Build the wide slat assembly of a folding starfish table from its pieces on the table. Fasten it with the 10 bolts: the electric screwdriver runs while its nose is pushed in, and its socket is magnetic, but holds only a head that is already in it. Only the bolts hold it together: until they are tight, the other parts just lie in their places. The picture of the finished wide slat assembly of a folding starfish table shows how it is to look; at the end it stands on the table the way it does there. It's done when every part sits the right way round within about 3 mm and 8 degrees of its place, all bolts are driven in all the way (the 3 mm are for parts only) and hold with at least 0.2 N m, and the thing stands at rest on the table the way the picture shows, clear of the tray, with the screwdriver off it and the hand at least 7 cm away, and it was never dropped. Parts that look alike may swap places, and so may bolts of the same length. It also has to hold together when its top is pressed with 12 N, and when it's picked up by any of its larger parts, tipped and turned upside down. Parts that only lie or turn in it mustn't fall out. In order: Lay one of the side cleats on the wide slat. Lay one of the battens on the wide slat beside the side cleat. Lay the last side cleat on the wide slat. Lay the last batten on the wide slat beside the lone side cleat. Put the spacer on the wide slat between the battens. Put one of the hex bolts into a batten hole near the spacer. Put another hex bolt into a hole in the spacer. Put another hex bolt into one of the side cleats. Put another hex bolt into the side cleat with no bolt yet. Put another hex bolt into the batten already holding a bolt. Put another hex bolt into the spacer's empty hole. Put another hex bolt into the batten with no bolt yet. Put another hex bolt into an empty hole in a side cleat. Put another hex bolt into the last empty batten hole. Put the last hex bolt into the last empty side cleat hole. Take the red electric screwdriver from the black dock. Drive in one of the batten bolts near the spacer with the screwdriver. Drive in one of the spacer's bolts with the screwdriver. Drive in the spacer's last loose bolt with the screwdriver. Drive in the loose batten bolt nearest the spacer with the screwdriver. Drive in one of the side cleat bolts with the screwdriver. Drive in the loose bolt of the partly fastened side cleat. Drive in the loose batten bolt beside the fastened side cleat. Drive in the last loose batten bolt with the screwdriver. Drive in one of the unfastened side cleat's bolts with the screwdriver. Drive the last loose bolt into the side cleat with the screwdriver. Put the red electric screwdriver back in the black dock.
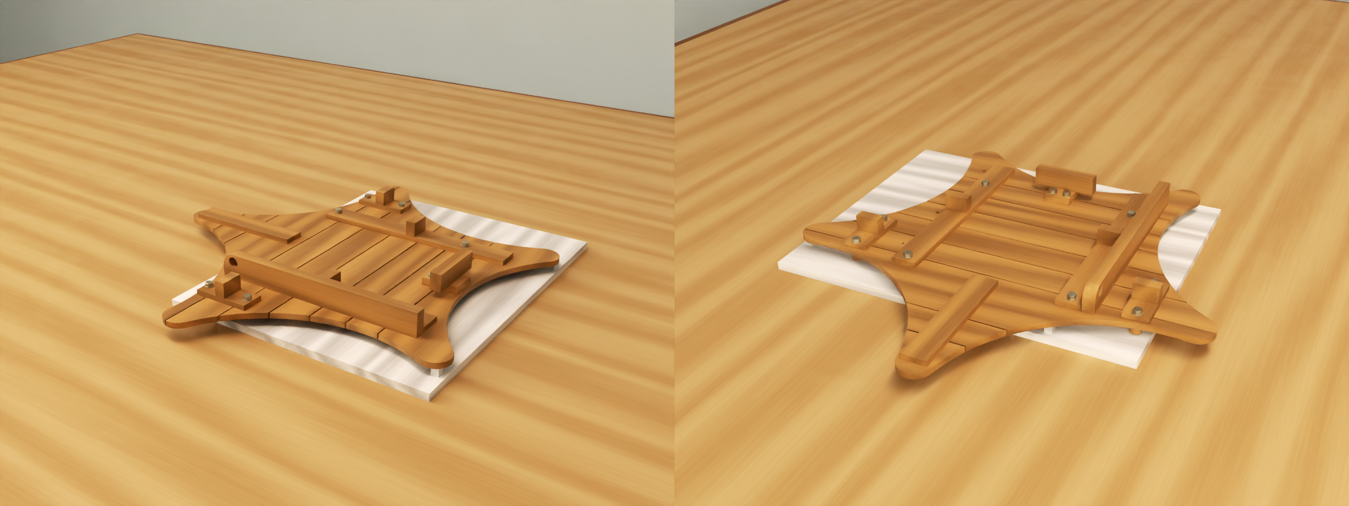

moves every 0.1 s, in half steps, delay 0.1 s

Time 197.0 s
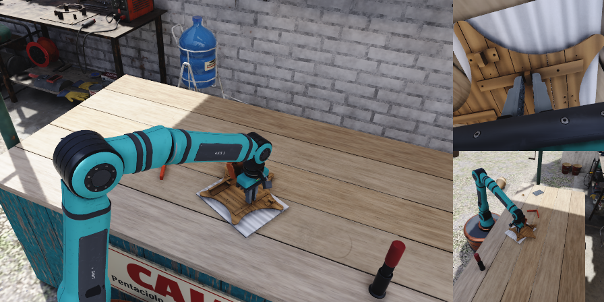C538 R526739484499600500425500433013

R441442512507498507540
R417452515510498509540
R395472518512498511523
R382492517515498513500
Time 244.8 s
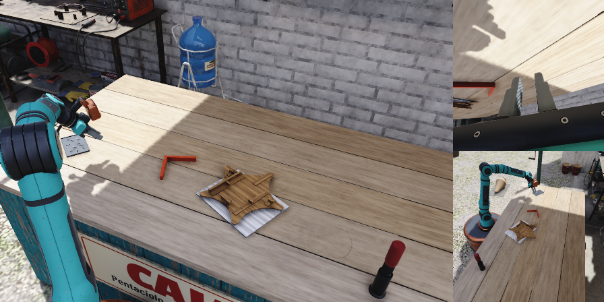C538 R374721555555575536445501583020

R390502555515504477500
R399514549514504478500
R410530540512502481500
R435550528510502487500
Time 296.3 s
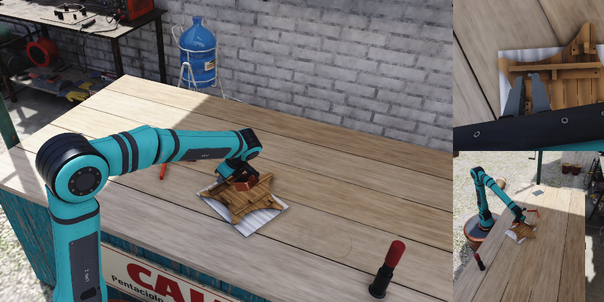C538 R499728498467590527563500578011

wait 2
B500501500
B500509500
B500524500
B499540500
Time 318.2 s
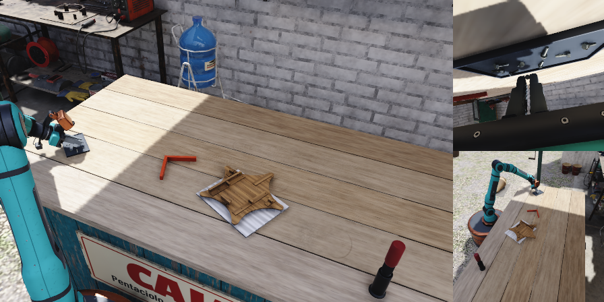C538 R348740569574557536456500590006

R565458463493496514500
R583468454491496518500
R598480446489494521500
R609490441487494525500
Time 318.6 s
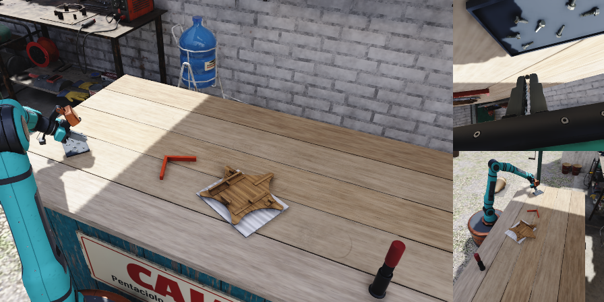C538 R357733564568564535454501589006

R618494437484494526500
R620492437484494526500
R618490439487494525500
R615490441486492524500
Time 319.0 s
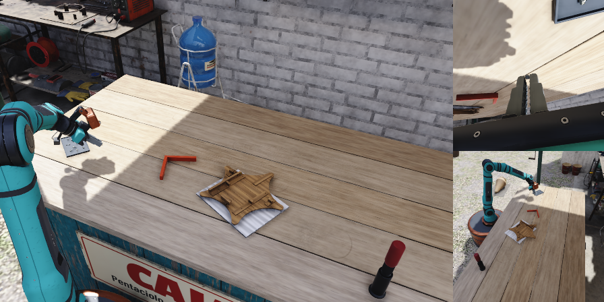C538 R374732555558575532451501587006

R614490441486492524500
R616490441486492524500
R615490441485494524500
R617488441485494524500
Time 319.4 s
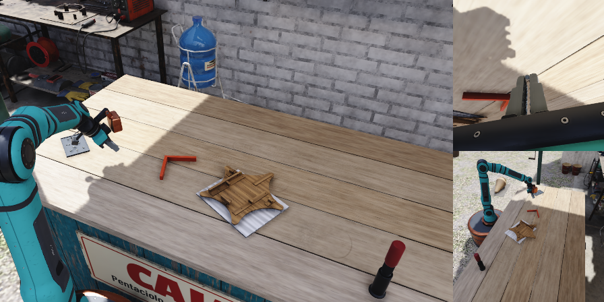C538 R393731546545585528447500585006

R620488439483494523500
R621486438483494522500
R619486437483494522500
R615488441483494522500
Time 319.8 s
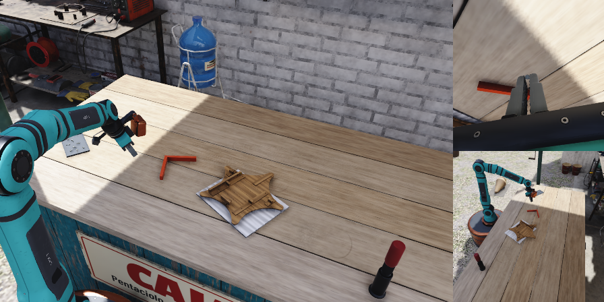C538 R416730535529594520443500583006

R614492441482494522500
R613494441482492522500
R613494439481492523500
R615494436480492523500
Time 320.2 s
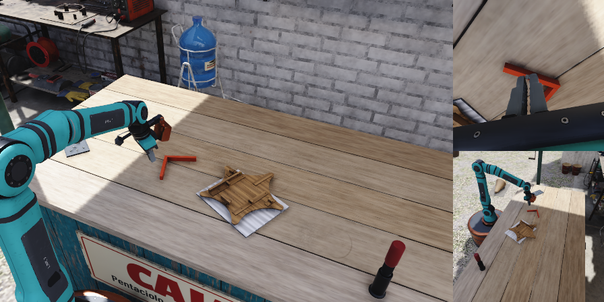C538 R435728525515598511440500580006

R615498435480494523500
R616498433481494521500
R616496432481494521500
R617492433481494520500
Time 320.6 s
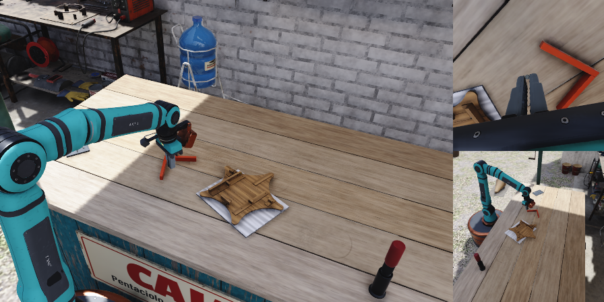C538 R452728516502600503437499578006

R619490432479494522500
R620488436479492522500
R618488440479492521500
R616488445477492520500
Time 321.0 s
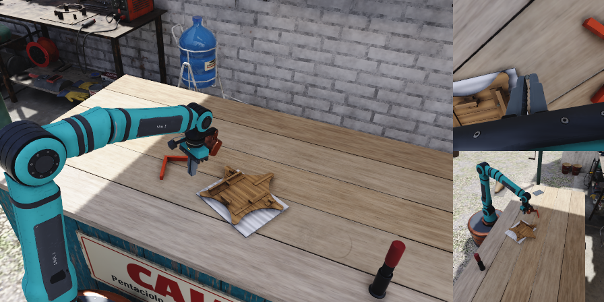C538 R475726503488599491434499575006

R612486442477494520500
R607492441478494518500
R600504443481494518500
R584520453483494515500
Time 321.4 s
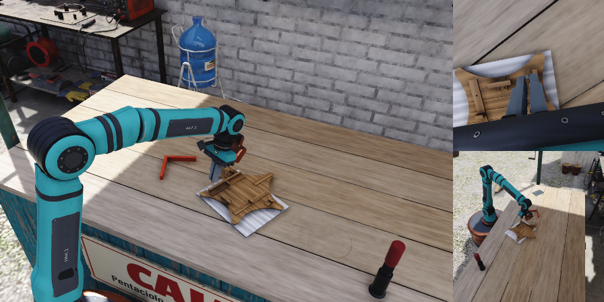C538 R494725494477595479431499572006

R566536464486494511500
R545544474490496507500
R526548486493498504500
R510542493
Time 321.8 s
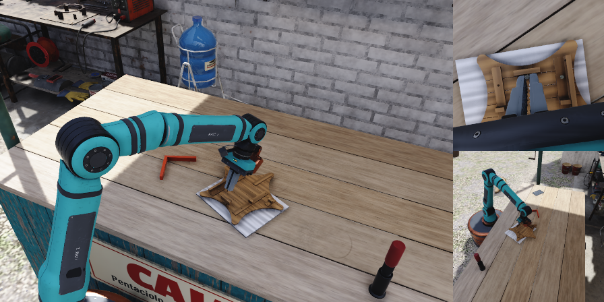C538 R507730487470591471429499570006

R503534497
R499520499
R499508499
hold
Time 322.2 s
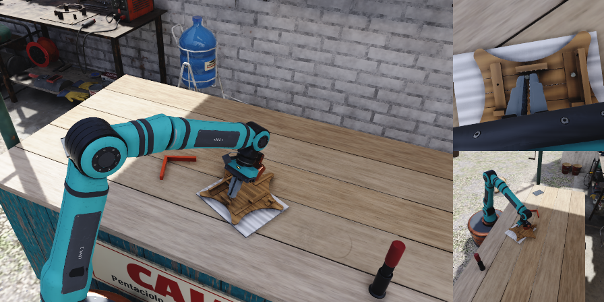C538 R508736486469590469429500570006

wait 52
R497498500
R497502500
R497506500
hold
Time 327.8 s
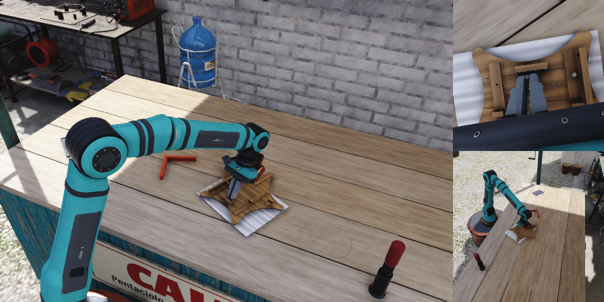C538 R508737486469590469429500570006

R499504499
R499502499
R499502499
R497504500
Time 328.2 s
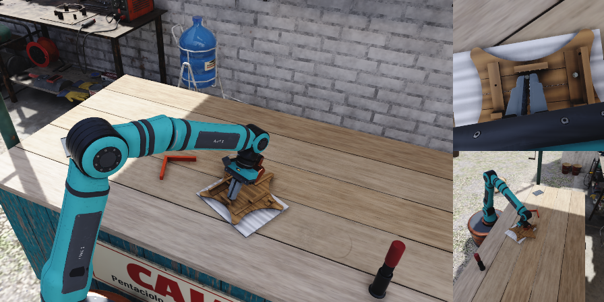C538 R508738486469590469429500570006

hold
R497502500
hold
hold
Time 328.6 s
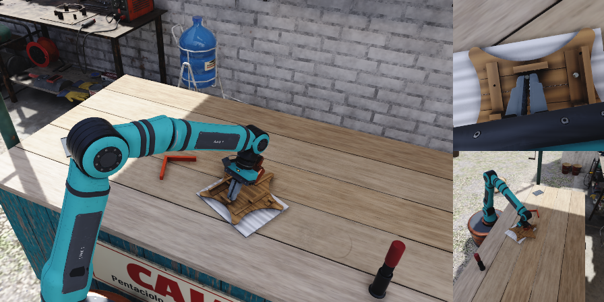C538 R508739486469590469429500570006

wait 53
R499498499500500500515
R499498499500500500505
hold
hold
R497496500
